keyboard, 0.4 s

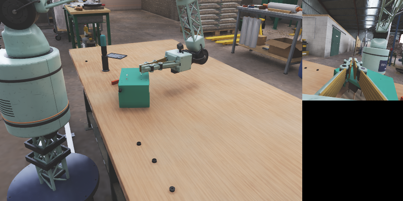R -29 368 1025, -81 0 -58, -58 0 81, 6. Base. Camera 538, 0 46 89, 100 0 0

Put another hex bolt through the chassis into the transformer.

> d1 f11 s3
